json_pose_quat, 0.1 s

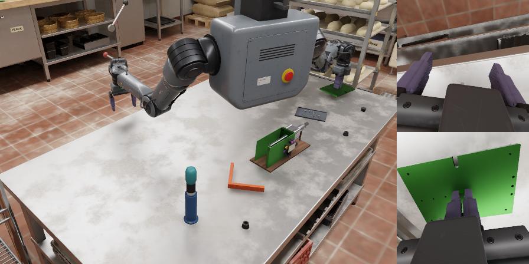R 320 -807 813, 0 -1 -100, -13 99 -1, 8. L 616 320 809, 0 0 -100, 0 -100 0, 94. Base. Camera -902 692 1616, 75 -39 -53, -45 -89 1
{"right": {"position": [0.320, -0.807, 0.813], "rotation": [0.001, 0.067, -0.998, 0.003], "gripper": 0.008}, "left": {"position": [0.616, 0.320, 0.809], "rotation": [0.001, -1.000, 0.000, 0.000], "gripper": 0.094}, "base": [0.000, 0.000, 0.000]}

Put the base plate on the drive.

{"right": {"position": [0.321, -0.807, 0.834], "rotation": [0.001, 0.067, -0.998, 0.002], "gripper": 0.000}, "left": {"position": [0.617, 0.319, 0.809]}}
